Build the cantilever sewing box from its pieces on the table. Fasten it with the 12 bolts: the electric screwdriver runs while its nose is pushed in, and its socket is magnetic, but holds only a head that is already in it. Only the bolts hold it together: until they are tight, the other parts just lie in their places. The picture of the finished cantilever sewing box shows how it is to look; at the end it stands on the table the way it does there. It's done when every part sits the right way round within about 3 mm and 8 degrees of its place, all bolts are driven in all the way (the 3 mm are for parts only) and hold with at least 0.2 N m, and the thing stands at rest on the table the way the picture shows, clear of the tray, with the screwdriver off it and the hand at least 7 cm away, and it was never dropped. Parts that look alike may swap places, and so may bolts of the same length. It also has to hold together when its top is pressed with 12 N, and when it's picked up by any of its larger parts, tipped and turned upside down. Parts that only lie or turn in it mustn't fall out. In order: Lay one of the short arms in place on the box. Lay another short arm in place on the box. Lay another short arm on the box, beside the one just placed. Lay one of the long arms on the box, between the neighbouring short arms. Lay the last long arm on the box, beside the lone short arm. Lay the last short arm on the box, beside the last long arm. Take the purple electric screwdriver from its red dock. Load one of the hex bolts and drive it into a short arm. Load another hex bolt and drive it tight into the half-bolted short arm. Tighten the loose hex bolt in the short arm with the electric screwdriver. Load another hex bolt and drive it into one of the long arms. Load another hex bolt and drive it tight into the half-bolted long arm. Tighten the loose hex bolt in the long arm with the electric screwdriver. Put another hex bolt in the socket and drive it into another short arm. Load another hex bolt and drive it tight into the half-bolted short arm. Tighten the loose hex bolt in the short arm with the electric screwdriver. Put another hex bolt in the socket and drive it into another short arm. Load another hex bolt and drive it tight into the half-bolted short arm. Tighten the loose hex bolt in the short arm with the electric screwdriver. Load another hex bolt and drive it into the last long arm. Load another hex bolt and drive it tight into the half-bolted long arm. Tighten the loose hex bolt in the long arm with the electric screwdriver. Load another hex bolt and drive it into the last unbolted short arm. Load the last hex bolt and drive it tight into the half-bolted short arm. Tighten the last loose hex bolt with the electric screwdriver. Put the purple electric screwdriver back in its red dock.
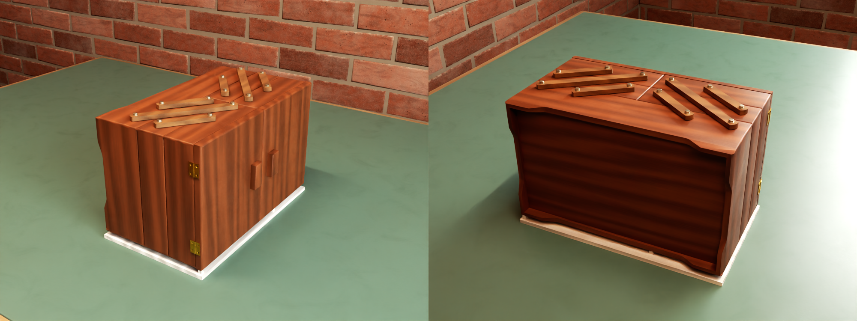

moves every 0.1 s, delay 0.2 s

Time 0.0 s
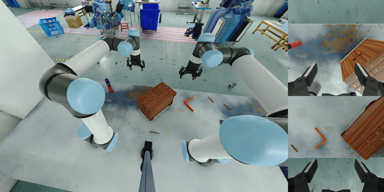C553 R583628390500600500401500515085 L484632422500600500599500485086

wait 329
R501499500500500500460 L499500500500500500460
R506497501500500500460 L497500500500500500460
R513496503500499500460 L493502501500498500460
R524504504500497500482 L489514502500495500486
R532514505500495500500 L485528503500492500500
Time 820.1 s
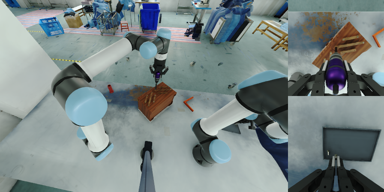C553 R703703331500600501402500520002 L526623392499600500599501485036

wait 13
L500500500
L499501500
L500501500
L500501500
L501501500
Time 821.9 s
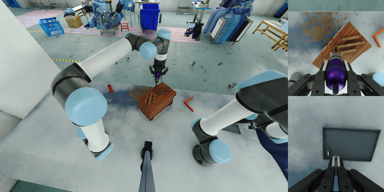C553 R703703331500600501402499519002 L526624392499600500599501485036

hold
hold
L500500500
hold
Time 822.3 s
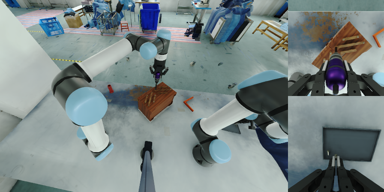C553 R703703331500600501402499519002 L526624392499600499599501485036

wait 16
R498497501500501501500 L500501500
R494491501502503505500 L500502500
R489486502504506509500 L500504500
R482486505505508512500 L500505500
R475487507505508514500 L500505500
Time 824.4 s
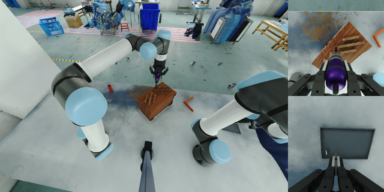C553 R701701332495600503403495523002 L526624392499600500599501485036

R471487506505509514500
R468484506504509515500 L500504500
R465484507502509516500
R464484509501509516500
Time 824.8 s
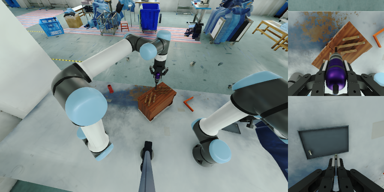C553 R690695334477597512409475534002 L526625392499600500599501485036

R463485509500509516500 L500504500
R464487508500509516500
R462487508499509516500 L500505501
R462488507498509516500
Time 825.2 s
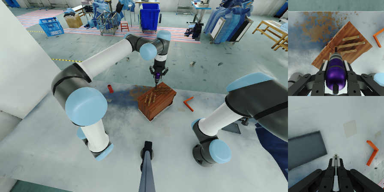C553 R674688338458589517423455545002 L526625392499600500599501485036

R463489508497509516500
R464489509496509516500
R463488508495509515500 L500504500
R463486507495508515500
